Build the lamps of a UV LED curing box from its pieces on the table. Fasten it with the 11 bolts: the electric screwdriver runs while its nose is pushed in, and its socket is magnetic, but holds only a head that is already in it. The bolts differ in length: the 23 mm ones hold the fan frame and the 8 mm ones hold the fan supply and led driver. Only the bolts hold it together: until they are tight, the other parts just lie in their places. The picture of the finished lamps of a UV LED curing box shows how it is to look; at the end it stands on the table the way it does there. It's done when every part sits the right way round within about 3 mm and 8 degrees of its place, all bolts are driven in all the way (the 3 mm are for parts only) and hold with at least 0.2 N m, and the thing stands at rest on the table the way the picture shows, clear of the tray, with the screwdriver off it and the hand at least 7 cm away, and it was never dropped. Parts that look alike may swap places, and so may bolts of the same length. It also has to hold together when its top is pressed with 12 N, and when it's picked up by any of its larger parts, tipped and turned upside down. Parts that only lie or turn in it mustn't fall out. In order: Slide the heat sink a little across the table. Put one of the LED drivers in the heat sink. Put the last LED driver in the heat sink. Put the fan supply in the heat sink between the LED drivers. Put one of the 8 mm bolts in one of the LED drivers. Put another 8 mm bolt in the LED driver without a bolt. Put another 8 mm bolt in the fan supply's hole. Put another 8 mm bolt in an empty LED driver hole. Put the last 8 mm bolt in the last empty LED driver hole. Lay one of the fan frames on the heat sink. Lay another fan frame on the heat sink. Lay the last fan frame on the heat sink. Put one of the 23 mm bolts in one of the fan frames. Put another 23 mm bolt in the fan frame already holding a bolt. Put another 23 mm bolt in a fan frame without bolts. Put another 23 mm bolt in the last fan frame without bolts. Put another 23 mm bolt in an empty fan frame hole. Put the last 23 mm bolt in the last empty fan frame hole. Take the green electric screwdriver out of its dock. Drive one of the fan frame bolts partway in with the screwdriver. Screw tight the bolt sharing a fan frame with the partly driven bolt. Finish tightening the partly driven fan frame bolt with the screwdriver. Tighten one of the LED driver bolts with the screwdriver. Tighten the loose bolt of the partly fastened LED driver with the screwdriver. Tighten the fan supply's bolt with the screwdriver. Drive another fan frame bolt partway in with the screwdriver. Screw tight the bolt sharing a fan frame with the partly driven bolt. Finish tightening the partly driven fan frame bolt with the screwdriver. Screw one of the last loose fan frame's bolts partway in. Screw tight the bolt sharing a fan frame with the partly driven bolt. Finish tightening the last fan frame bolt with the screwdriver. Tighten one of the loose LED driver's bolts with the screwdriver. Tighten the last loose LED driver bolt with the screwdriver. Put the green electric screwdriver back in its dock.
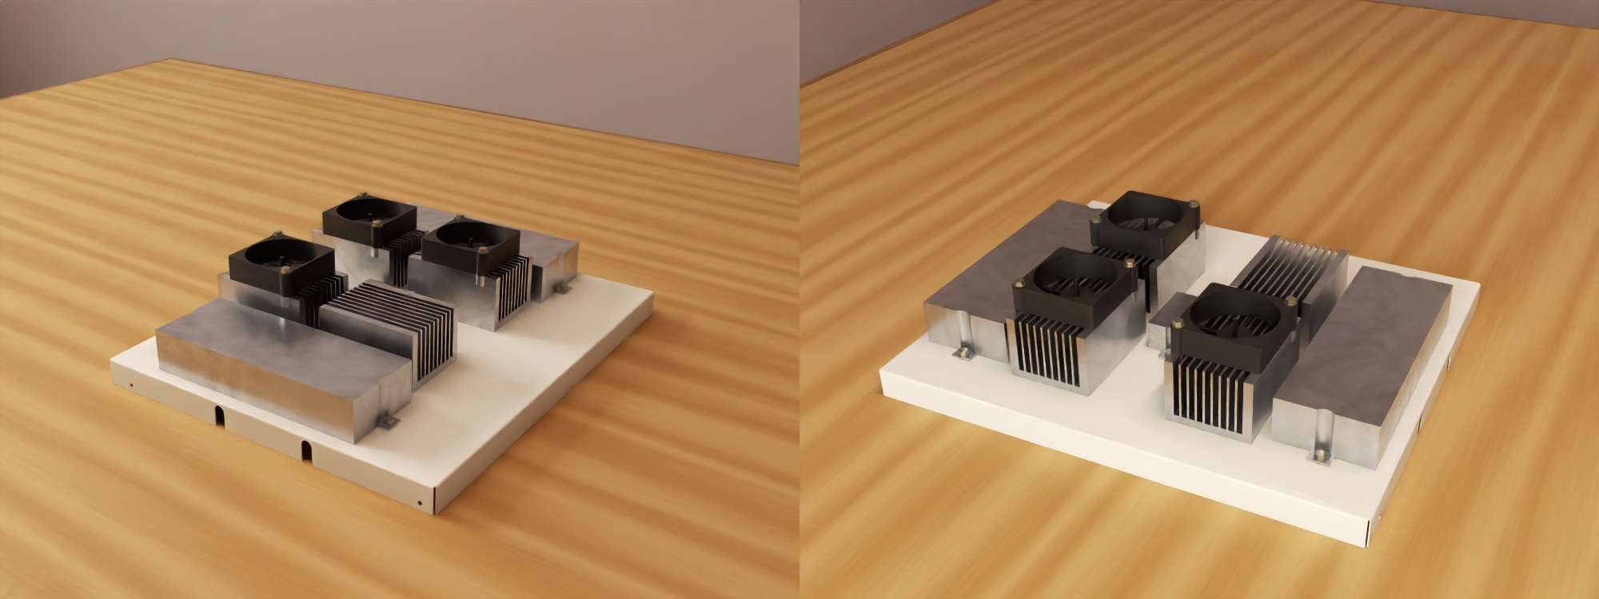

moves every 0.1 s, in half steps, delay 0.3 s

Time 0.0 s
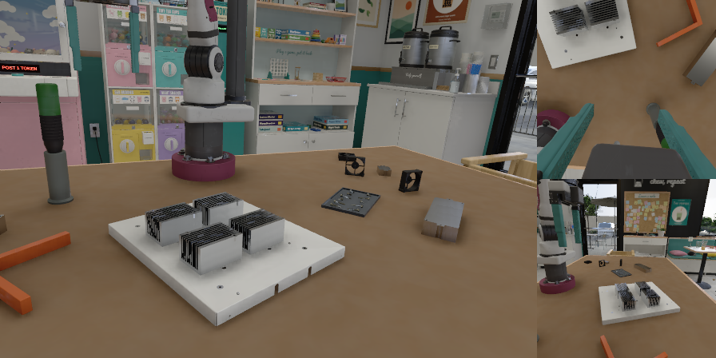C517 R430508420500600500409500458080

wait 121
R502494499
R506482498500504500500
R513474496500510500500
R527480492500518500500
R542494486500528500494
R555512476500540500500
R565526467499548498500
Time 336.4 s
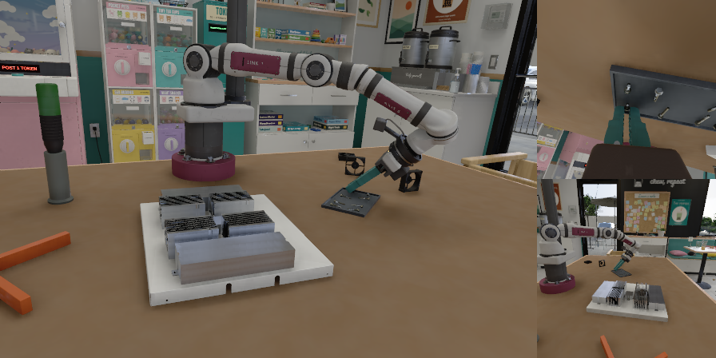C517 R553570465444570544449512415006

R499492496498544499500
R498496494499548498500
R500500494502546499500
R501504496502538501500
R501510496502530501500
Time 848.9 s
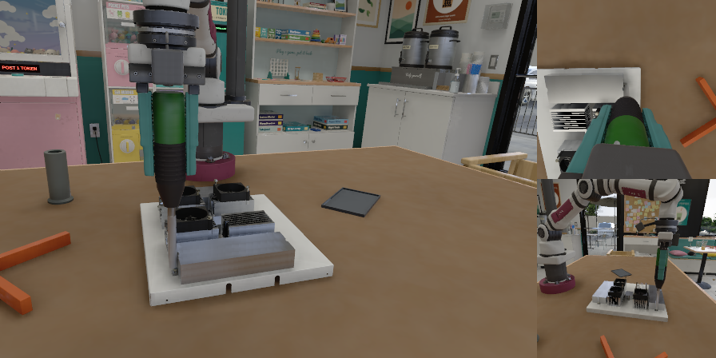C517 R471535362500600500403500476037

R501504502
R499504504
R500502506
R500502506
hold
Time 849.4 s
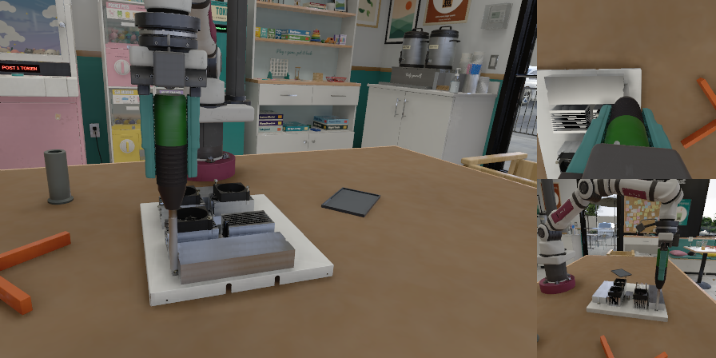C517 R471535361500600500403500476037

R501504504
R501506502
R501508502
R500508500
hold
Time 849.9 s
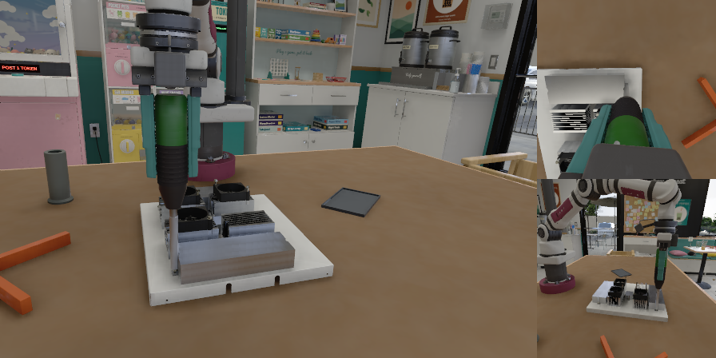C517 R471536362500600499403500476037

hold
hold
hold
hold
R499506502
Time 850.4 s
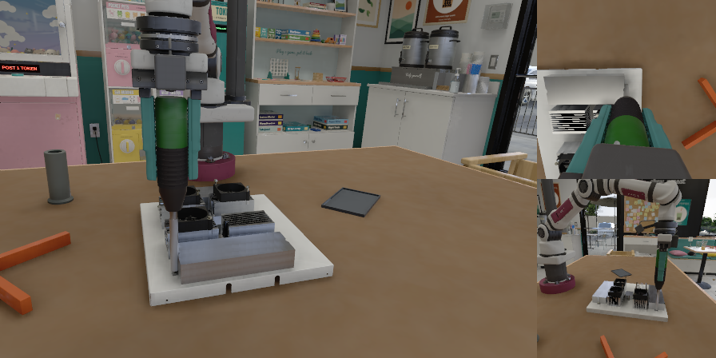C517 R471536362500600499403500476037

hold
R501506502
R501506502
hold
R499506502
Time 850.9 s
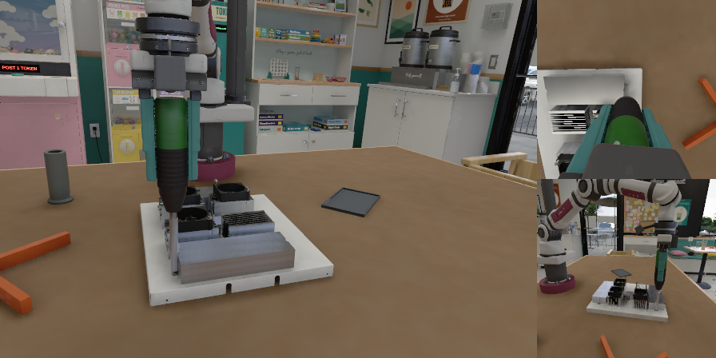C517 R471536362500600499403500476037

hold
hold
hold
hold
hold
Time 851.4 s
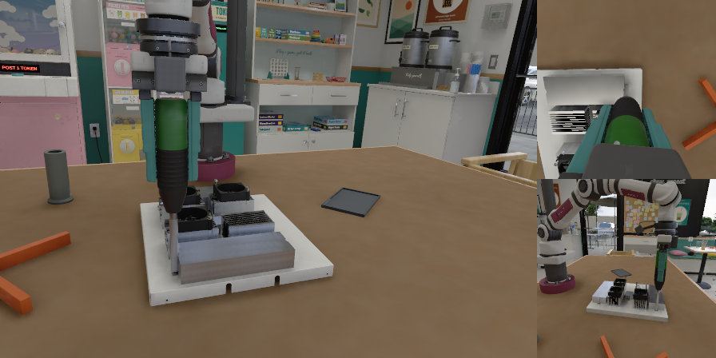C517 R471537362500600499403500476037

R501506502
R501508502
hold
hold
hold
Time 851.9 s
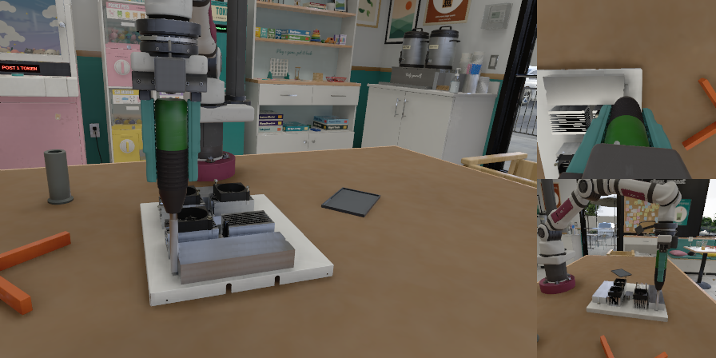C517 R471537362500600499403500476037

R499508502
hold
hold
hold
hold
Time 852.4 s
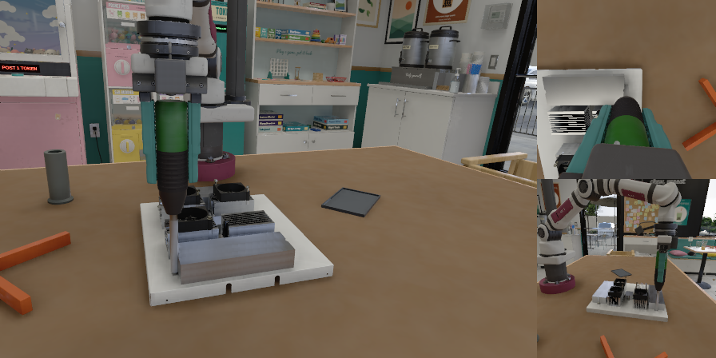C517 R471537362500600499403500476037

hold
hold
R501506502
hold
R501508502
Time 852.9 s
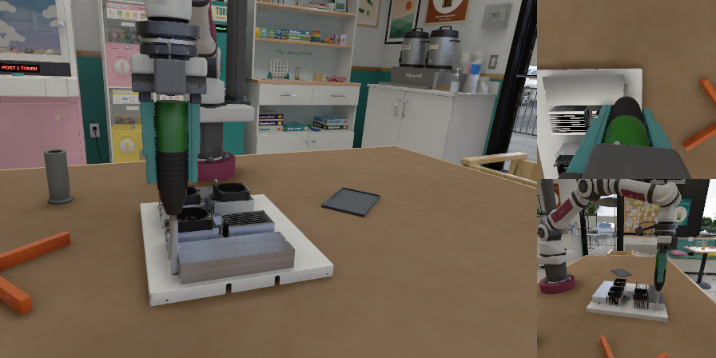C517 R471537362500600499403500476037

hold
hold
hold
hold
R499508502
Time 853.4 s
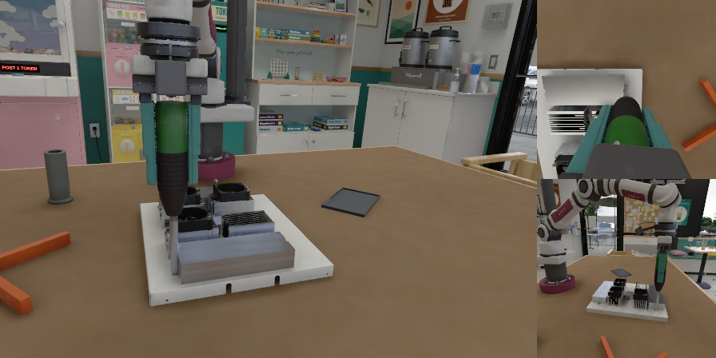C517 R471538362500600499403500476037

hold
hold
R501508502
hold
hold
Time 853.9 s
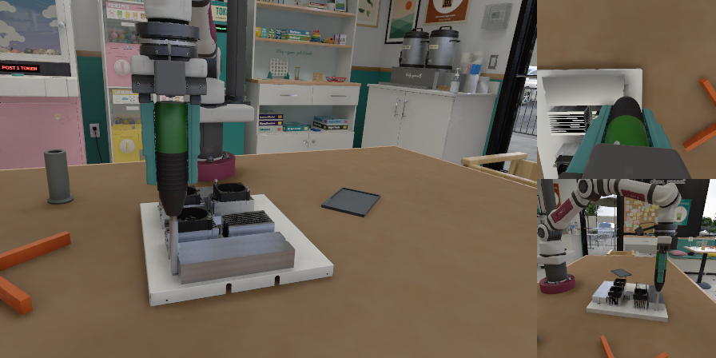C517 R471538362500600499403500476037

hold
hold
hold
hold
hold
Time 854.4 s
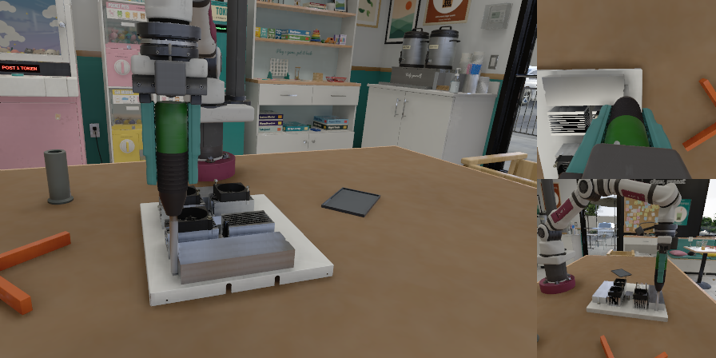C517 R471538362500600499403500476037

hold
hold
hold
hold
hold
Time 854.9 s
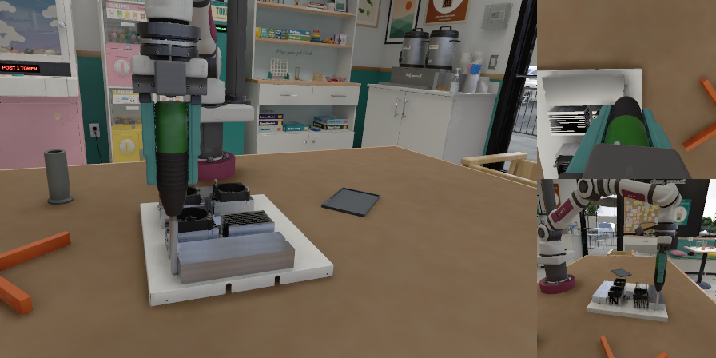C517 R471538362500600499403500476037

hold
hold
hold
hold
hold
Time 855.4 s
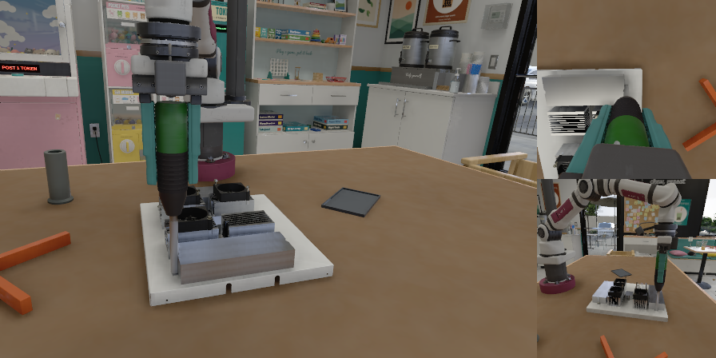C517 R471538362500600499403500476037

hold
hold
hold
hold
hold
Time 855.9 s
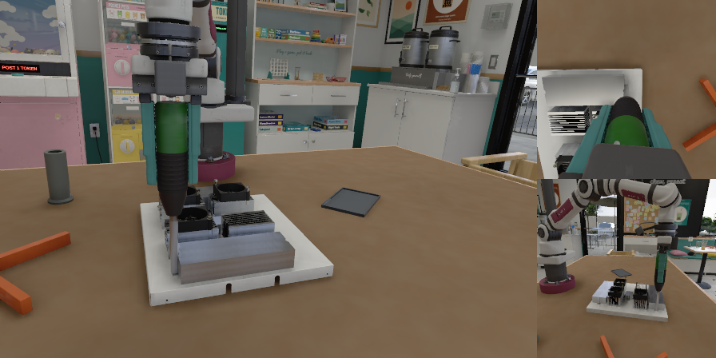C517 R471538362500600499403500476037

hold
hold
hold
hold
hold
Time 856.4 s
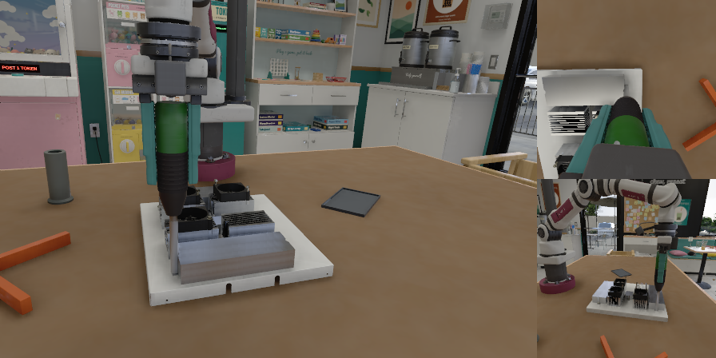C517 R471538362500600499403500476037

hold
hold
hold
hold
hold
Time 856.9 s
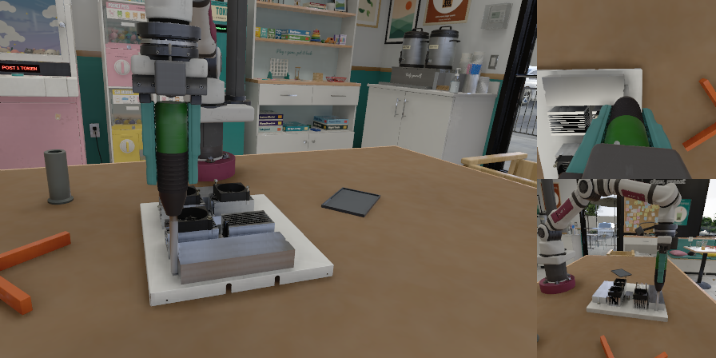C517 R471538362500600499403500476037

hold
hold
hold
hold
hold
hold
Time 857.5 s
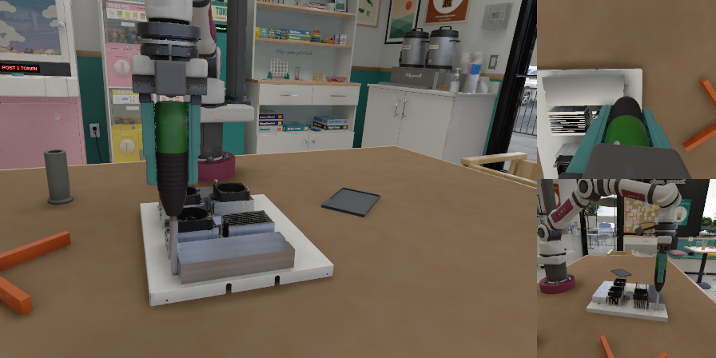C517 R471538362500600499403500476037

hold
hold
hold
hold
hold
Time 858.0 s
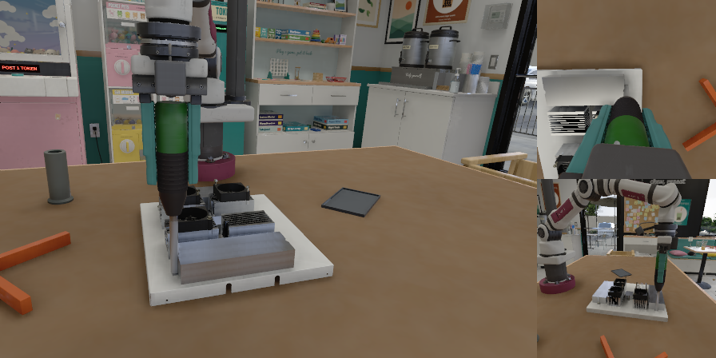C517 R471538362500600499403500476037

hold
R501502504
R501496504
R501492504
R499490504
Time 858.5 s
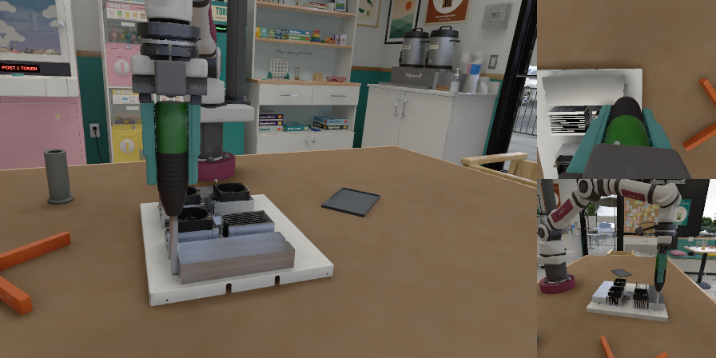C517 R471538362500600499403500476037

R499488502
R496482501
R491474498
R488462495
R490448495
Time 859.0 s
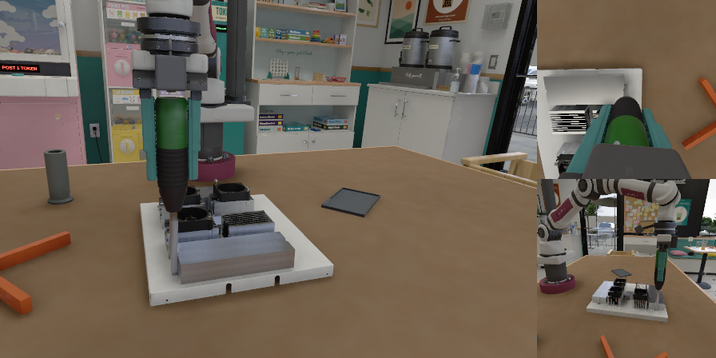C517 R471536362500600499403500476037

R501442496
R523446502
R547454512
R577468522
R599478528
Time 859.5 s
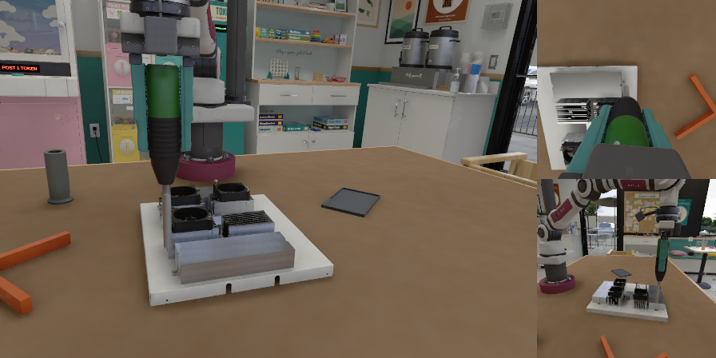C517 R469526361500600500403500476037

R611492533
R612500535
R602512537
R588522539
R573526535
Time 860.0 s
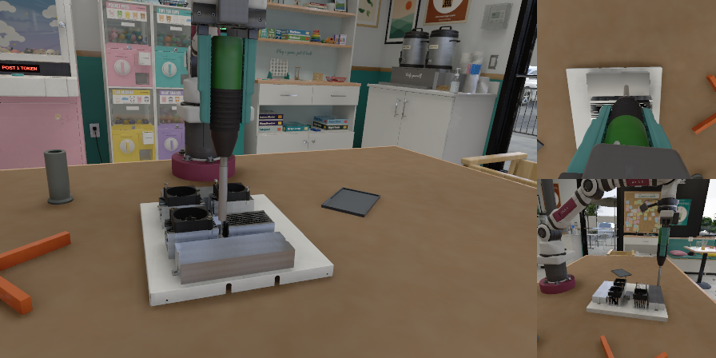C517 R489519367499600500403499476037

R557528532
R535532521
R514536513
R501530504
R496518499
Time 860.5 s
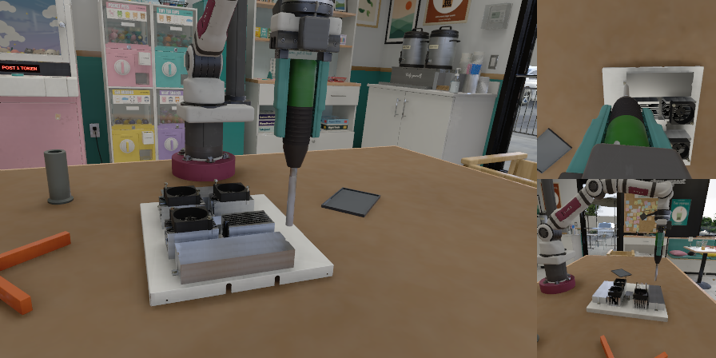C517 R511524376500600500403499476037

R495508497
hold
hold
hold
hold
